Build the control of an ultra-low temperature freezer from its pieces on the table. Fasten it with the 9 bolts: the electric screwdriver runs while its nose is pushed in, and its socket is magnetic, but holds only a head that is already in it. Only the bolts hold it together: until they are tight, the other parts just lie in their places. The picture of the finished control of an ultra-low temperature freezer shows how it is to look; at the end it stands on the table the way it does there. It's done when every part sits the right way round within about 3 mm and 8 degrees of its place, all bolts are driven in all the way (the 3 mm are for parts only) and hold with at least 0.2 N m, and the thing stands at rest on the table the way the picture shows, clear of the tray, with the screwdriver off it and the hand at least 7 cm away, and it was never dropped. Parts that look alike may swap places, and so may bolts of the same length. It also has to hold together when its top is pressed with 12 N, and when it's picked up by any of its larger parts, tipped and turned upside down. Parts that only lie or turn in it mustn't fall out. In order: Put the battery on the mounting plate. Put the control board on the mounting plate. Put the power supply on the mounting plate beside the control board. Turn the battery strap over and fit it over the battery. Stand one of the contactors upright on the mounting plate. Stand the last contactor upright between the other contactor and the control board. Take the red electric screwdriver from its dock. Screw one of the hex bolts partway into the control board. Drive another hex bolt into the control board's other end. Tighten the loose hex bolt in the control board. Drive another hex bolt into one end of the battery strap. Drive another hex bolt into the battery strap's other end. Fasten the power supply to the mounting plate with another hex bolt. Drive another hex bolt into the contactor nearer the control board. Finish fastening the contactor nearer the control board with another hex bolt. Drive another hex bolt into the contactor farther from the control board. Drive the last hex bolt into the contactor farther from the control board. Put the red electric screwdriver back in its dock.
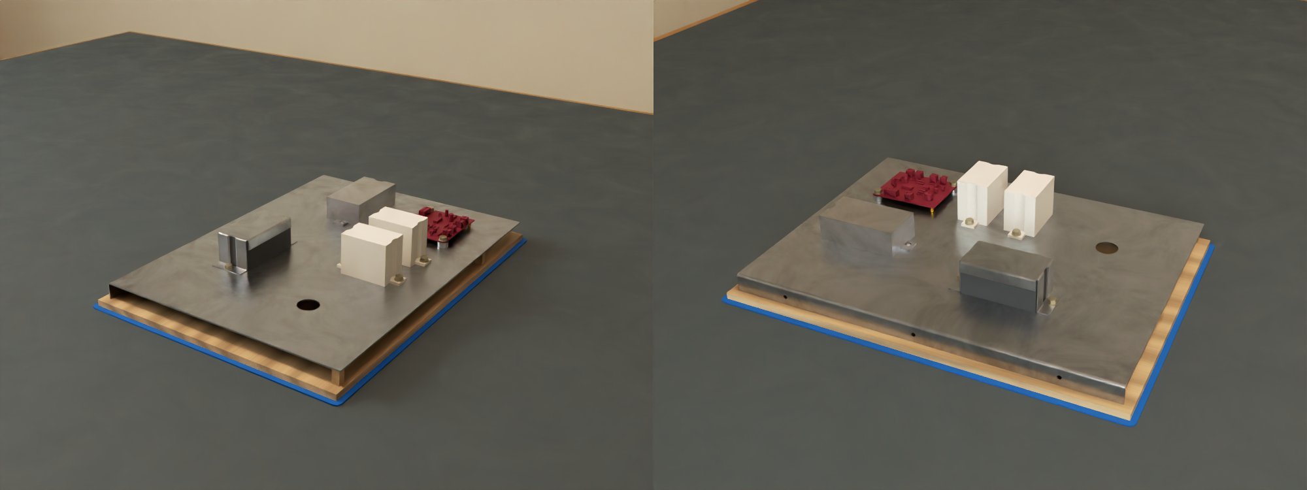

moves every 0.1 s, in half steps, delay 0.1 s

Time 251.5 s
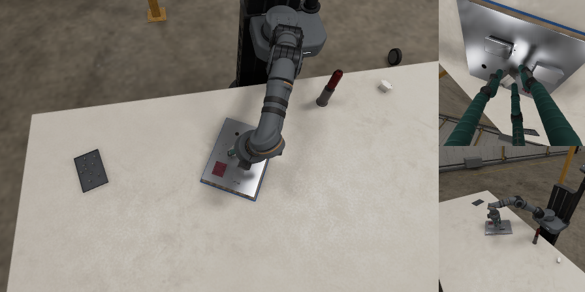C567 R515737341479594527558534426044e546658377

R497510503500502500477
R499506502
hold
R500502500
hold
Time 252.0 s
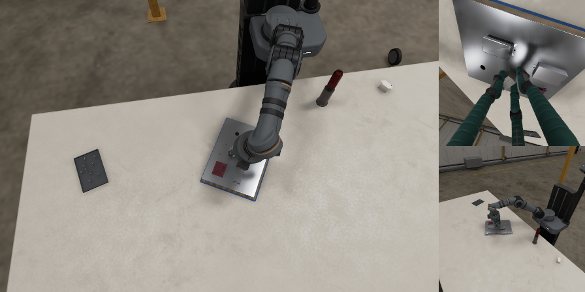C567 R515739342480594527557534425029e546658377

hold
hold
R500498500
R500494500
R500486500
R500482500
